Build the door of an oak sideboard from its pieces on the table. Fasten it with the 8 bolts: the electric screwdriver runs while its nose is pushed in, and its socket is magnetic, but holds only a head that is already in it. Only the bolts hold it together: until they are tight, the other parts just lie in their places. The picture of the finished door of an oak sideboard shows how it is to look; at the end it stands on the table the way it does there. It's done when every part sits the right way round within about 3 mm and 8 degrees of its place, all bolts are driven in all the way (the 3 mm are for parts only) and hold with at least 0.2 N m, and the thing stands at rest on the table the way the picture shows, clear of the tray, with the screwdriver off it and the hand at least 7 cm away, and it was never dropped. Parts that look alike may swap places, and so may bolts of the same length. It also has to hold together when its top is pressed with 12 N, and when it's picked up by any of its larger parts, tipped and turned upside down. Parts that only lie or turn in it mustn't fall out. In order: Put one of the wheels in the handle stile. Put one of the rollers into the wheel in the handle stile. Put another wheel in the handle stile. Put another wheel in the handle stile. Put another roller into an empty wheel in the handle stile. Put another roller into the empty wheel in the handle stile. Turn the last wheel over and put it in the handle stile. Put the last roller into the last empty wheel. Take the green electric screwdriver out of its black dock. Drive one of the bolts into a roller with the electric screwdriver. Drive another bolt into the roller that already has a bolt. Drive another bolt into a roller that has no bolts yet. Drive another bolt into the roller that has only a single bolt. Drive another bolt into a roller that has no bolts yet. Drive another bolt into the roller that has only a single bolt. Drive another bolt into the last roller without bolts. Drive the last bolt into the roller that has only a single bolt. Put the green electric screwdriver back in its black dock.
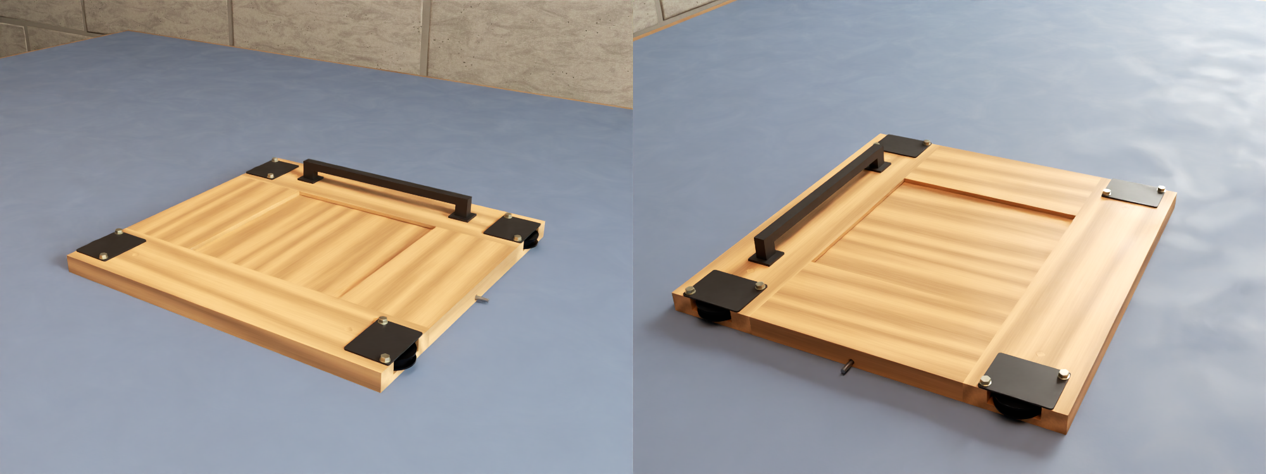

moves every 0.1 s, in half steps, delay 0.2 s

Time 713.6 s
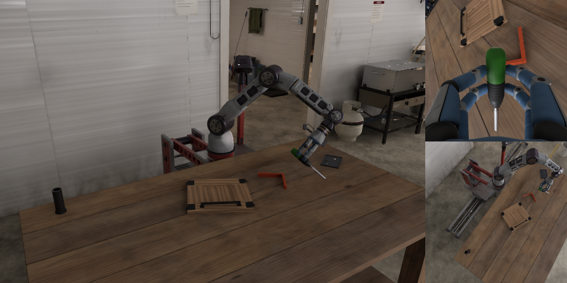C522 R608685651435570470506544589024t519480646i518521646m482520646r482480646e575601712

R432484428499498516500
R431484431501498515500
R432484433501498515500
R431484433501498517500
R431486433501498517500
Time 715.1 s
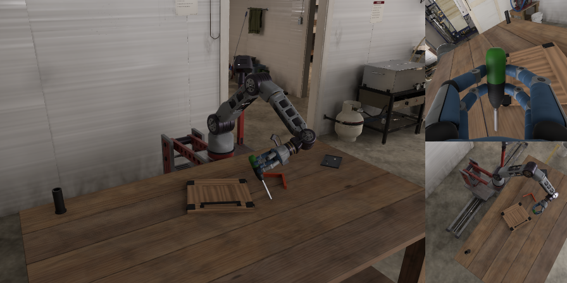C522 R546673599412536471483533593024t519480646i518521646m482520646r482480645e555604686

R418490468508502516500
R419490470508502516500t500530484
R418492473508502516500
R419494474509502518500
R418496477510502517500
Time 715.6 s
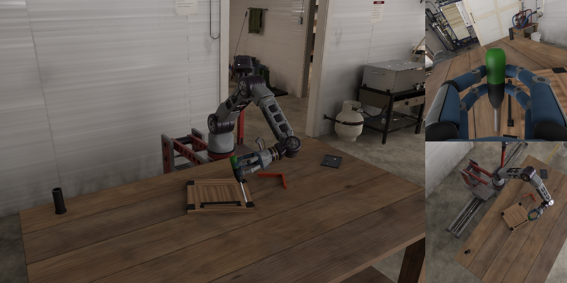C522 R524670590407525474480523595024t518480646i518520646m482520646r482480645e546606679

R415496481510502515500
R414496483510502515500
R417498484512502516500
R423502488511504515500
R431506491509504514500
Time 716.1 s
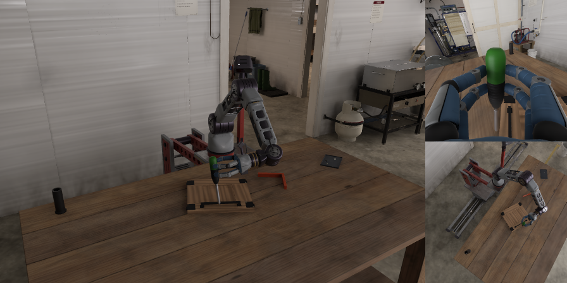C522 R501669584403512478480511597024t518480646i518520646m482520646r482480645e537608673

R441508493508502512500
R454512496507502510500
R471518499505502506500
R487520500
R496514500
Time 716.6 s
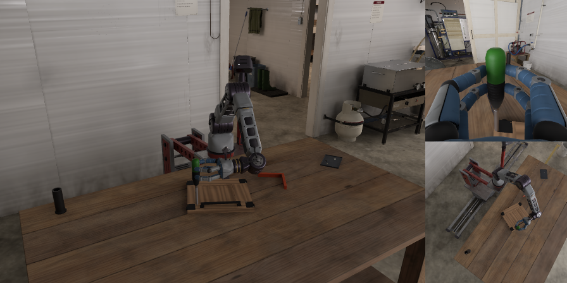C522 R485670582402504481481500598024t518480646i518520646m482520646r482480645e529612668

hold
hold
hold
hold
hold
hold
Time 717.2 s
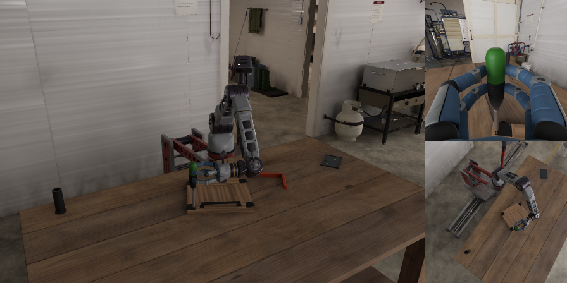C522 R482673582402502482482498598024t518480646i518520646m482520646r482480645e528614666

hold
hold
hold
hold
hold
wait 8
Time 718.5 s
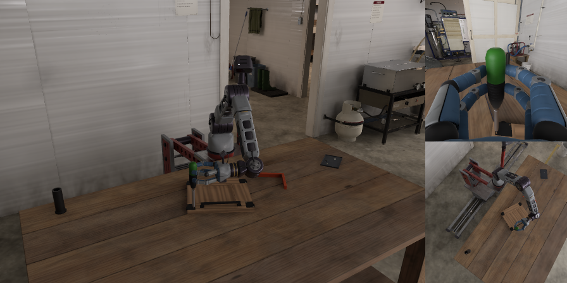C522 R482673582402502482482498598024t518480646i518520646m482520646r482480645e528614666

hold
hold
hold
hold
hold
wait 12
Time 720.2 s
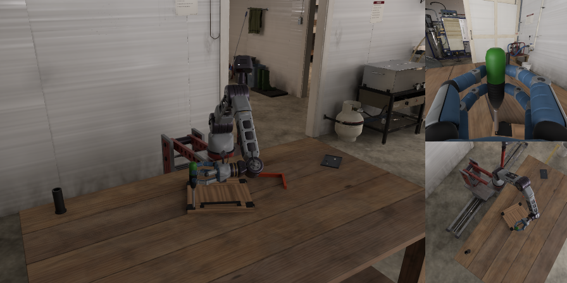C522 R482673582402502482482498598024t518480646i518520646m482520646r482480645e528614666

R502500499
R504502498
R504504500
R501504502
R500502500
R500502500
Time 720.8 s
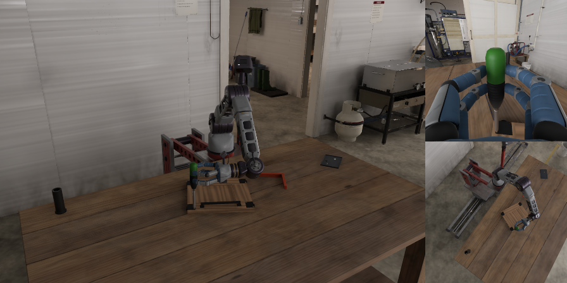C522 R482674582402502482482498598024t518480646i518520646m482520646r482480645e529614666

R500502500
R500502500
R500502500
R500504500
hold
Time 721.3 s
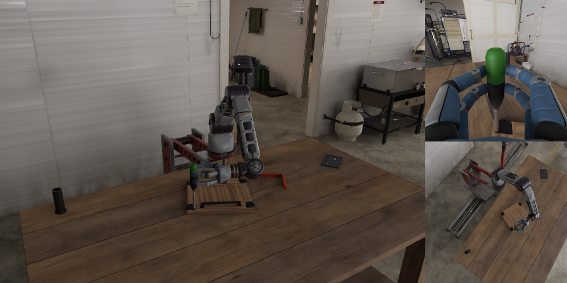C522 R482675582402502482482498598024t518480646i518520646m482520646r482480645e529614666

R500502500
R500502500
hold
R500502500
hold
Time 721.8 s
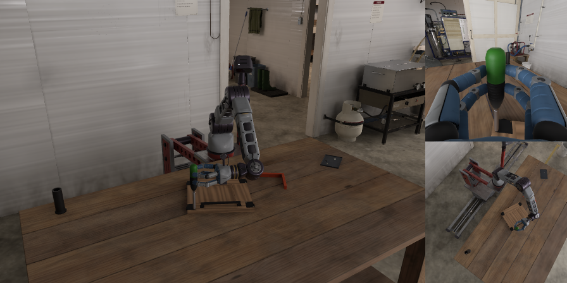C522 R482676582402502482482498598024t518480646i518520646m482520646r482480645e529615665

R500500500
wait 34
R500504500
R500508500
R500510500
hold
hold
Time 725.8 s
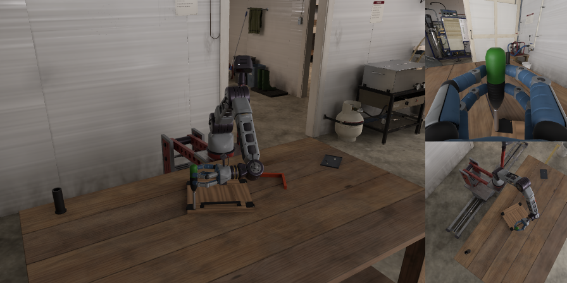C522 R482676582402502482482499598024t518480646i518520646m482520646r482480645e529615665

hold
hold
R500506500
hold
Rm500459475
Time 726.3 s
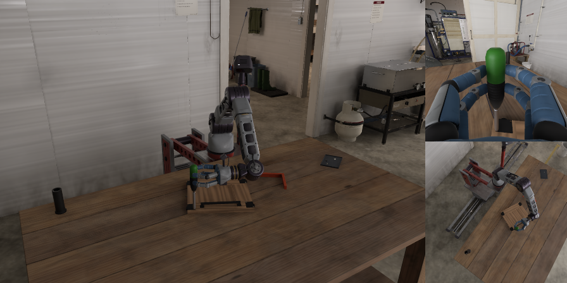C522 R482677582402502482482499598024t518480646i518520646m482520646r482480645e529615665

hold
R500506500
hold
hold
R500506500
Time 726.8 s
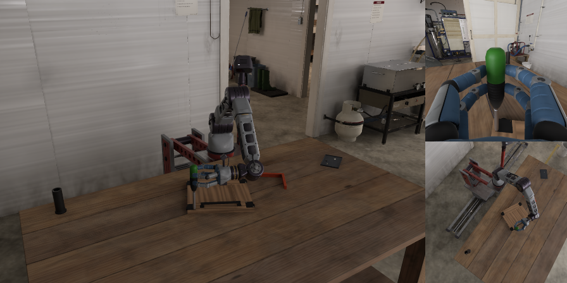C522 R482677582402502482482499598024t518480646i518520646m482520646r482480645e529616665

hold
hold
hold
hold
hold
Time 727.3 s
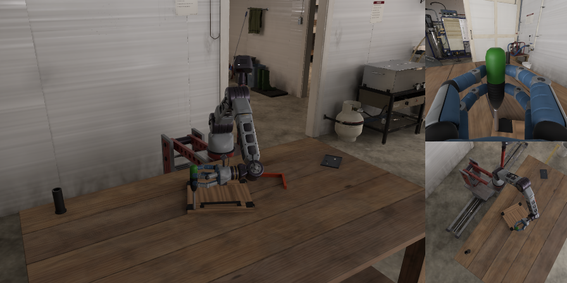C522 R482677582402502482482499598024t518480646i518520646m482520646r482480645e529616665

R500506500
hold
R500506500
hold
R500506500
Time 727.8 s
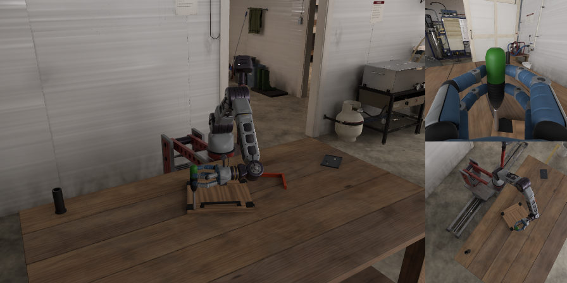C522 R482677582402502482482499598024t518480646i518520646m482520646r482480645e529616665

hold
hold
R500506500
hold
hold
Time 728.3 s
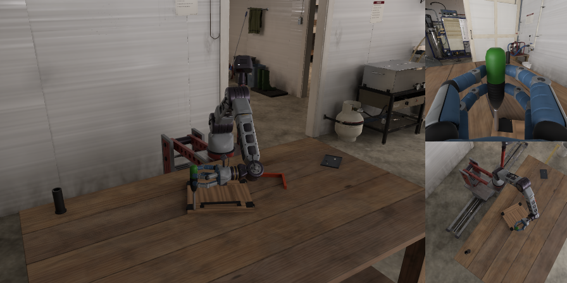C522 R482677582402502482482499598024t518480646i518520646m482520646r482480645e529616665

R498506501
Rt500528486i500455473m500457473r500538479
Ri500455472
hold
Ri500456473
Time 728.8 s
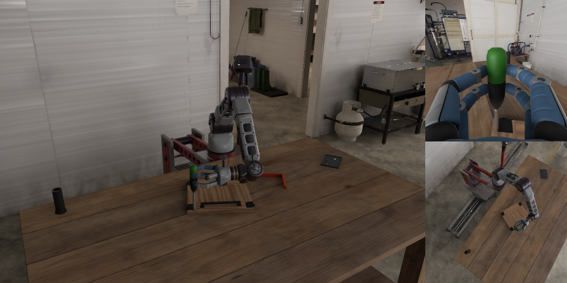C522 R482677582402502482482499598024t519481645i518522647m482521646r482481645e529616665

Rm500458475
Ri500457474r500540478
hold
hold
hold
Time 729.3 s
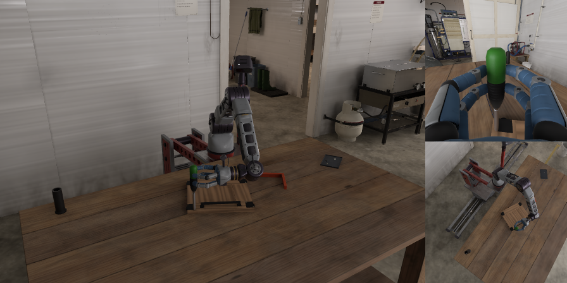C522 R482677582402502482482499598024t519481645i518521646m482520646r482480645e529616665

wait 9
Rr501539478
Rr501539478
Rr501539478
Rm501458474r501539478
Ri501456473m501458474r501539478
Ri501456473m501458474r501539478
Ri501456473m501458474r501539478
Ri501456473m501458474r501539478
Ri501456473m501458474r501539478
Ri501456473m501458474r501539478
Ri501456473m501458474r501539478
Ri501456473m501458474r501539478
Ri501456473m501458474r501539478
Ri501456473m501458474r501539478
Ri501456473m501458474r501539478
Ri501456473m501458474r501539478
Ri501456473m501458474r501539478
Ri501456473m501458474r501539478
Ri501456473m501458474r501539478
Ri501456473m501458474r501539478
Ri501456473m501458474r501539478
Ri501456473m501458474r501539478
R497504499502500499500i501456473m501458474r501539478
R492500497503500492500i501456473m501458474r501539478
R482496495504500485500i501456473m501458474r501539478
R469498495505500478500i501456473m501458474r501539478
R459502493506500471500i501456473m501458474r501539478
R456502492507500468500i501456473m501458474r501539478
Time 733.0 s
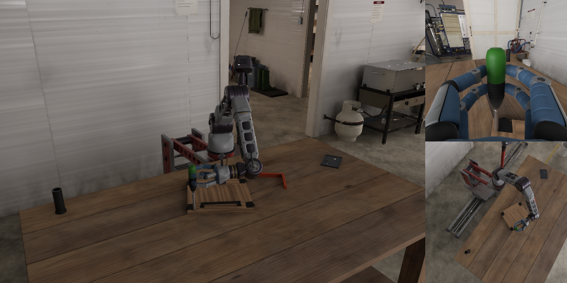C522 R481677582402506482482498598024t519481645i518521646m482520646r482480645e527614666

R456504492507500468500i501456473m501458474r501539478
R461506492505500469500i501456473m501459474r501539478
R465506492505500473500i501456473m501459474r501539478
R472502493504498480500i501456473m501458475r501539479
R480496494502498486500i501456473m501459475r501539479
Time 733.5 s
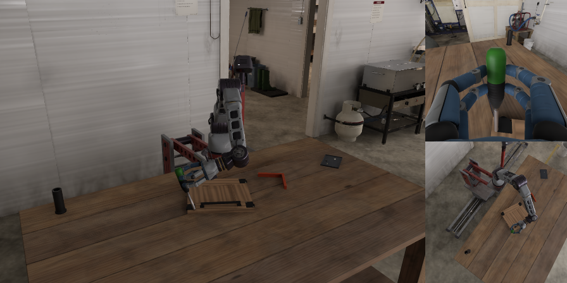C522 R469678580408535484482498598024t519481645i518521646m482520646r482480645e519607671

R483488497502500490500i501456473m501459475r501539479
R486482498502500495500i501457473m501459475r501540478
R488480497i501457473m501459475r501540478
R488478499i501457473m501459475r501540478
Ri501457474m501459475r501540478
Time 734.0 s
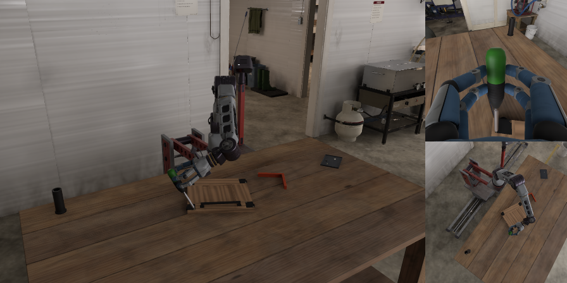C522 R464678579413547484481498598024t518480646i518521646m482520645r482480645e514604673

Ri501457474m501459475r501540478
Ri501457474m501459475r501540478
R500498500i501457474m501459475r501540478
Ri501457474m501459475r501540478
Ri501457474m501459475r501540478
Ri501457474m501459475r501540478
Ri501457474m501459475r501540478
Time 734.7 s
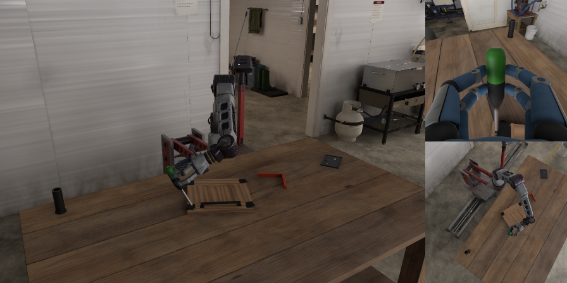C522 R462675579413547484481498598024t518480646i518521646m482520645r482480645e513603674

Ri501457474m501459475r501540478
Ri501457474m501459475r501540478
Ri501457474m501459475r501540478
Ri501457474m501459475r501540478
Ri501457474m501459475r501540478
Ri501457474m501459475r501540478
Ri501457474m501459475r501540478
Ri501457474m501459475r501540478
Ri501457474m501459475r501540478
Ri501457474m501459475r501540478
Ri501457474m501459475r501540478
Ri501457474m501459475r501540478
Ri501457474m501459475r501540478
Ri501457474m501459475r501540478
Ri501457474m501459475r501540478
Ri501457474m501459475r501540478
Ri501457474m501459475r501540478
Ri501457474m501459475r501540478
Ri501457474m501459475r501540478
Ri501457474m501459475r501540478
Ri501457474m501459475r501540478
Ri501457474m501459475r501540478
Ri501457474m501459475r501540478
Ri501457474m501459475r501540478
Ri501457474m501459475r501540478
Ri501457474m501459475r501540478
Ri501457474m501459475r501540478
Ri501457474m501459475r501540478
Ri501457474m501459475r501540478
Ri501457474m501459475r501540478
Ri501457474m501459475r501540478
Ri501457474m501459475r501540478
Ri501457474m501459475r501540478
Ri501457474m501459475r501540478
Ri501457474m501459475r501540478
Ri501457474m501459475r501540478
Ri501457474m501459475r501540478
Ri501457474m501459475r501540478
Rt499529486i501457474m501459475r501540478
Ri501457474m501459475r501540478
Ri501457474m501459475r501540478
Ri501457474m501459475r501540478
Rt500530485i501457474m501459475r501540478
Ri501457474m501459475r501540478
Ri501457474m501459475r501540478
Ri501457474m501459475r501540478
Ri501457474m501459475r501540478
Ri501457474m501459475r501540478
Ri501457474m501459475r501540478
Ri501457474m501459475r501540478
Ri501457474m501459475r501540478
Ri501457474m501459475r501540478
Ri501457474m501459475r501540478
Ri501457474m501459475r501540478
Ri501457474m501459475r501540478
Ri501457474m501459475r501540478
Ri501457474m501459475r501540478
Ri501457474m501459475r501540478
Ri501457474m501459475r501540478
Ri501457474m501459475r501540478
Ri501457474m501459475r501540478
Ri501457474m501459475r501540478
Ri501457474m501459475r501540478
Ri501457474m501459475r501540478
Ri501457474m501459475r501540478
Ri501457474m501459475r501540478
Ri501457474m501459475r501540478
Ri501457474m501459475r501540478
Ri501457474m501459475r501540478
Ri501457474m501459475r501540478
Ri501457474m501459475r501540478
Ri501457474m501459475r501540478
R505494502499498498500i501457474m501459475r501540478
R514486507i501457474m501459475r501540478
R528480518499494498500i501457474m501459475r501540478
R545480529498488496500i501457474m501459475r501540478
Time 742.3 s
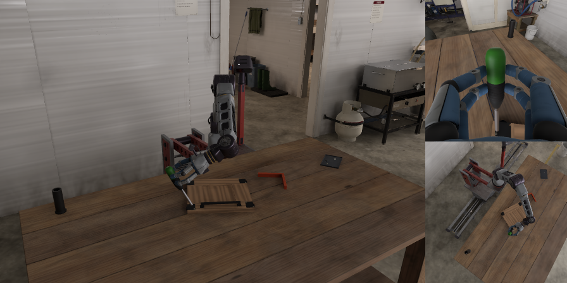C522 R462675579413547484481498598024t518480646i518520646m482520645r482480645e514603674

R559480540499486494500i501457474m501459475r501540478
R573486547498484492500r501540478
R581488548498482492500
R585488548499480494500
R585488548501480493500
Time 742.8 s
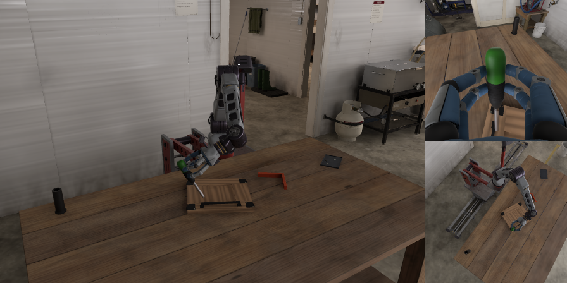C522 R476670587418550474470501595024t518480646i518520646m482520645r482480645e518593686

R583488549500480491500
R581490550500482491500
R581492550500482491500
R585496548500480491500t501530485
R586496550501480493500
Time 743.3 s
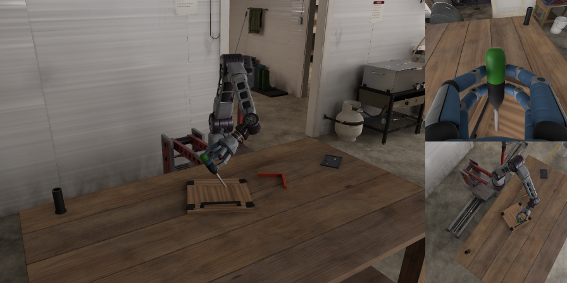C522 R497668598426555460454504589024t518480646i518520646m482520645r482480645e524583703

R588500549503482492500
R589500546503482492500t500530485
R590502544501480493500
R591502543500480491500
R590504544503482492500
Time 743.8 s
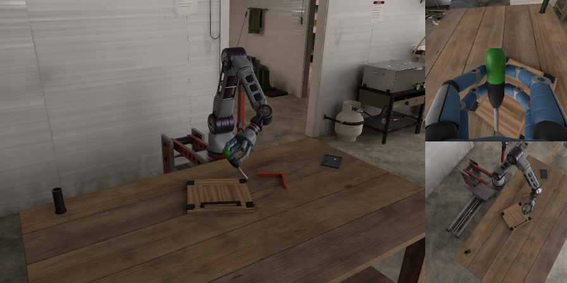C522 R521667611439560448440507579024t519480646i518520646m482520645r482480646e527578717

R590506544503482492500
R590506544503480492500
R590506545503480492500
R593506546505482491500
R596508547505482491500
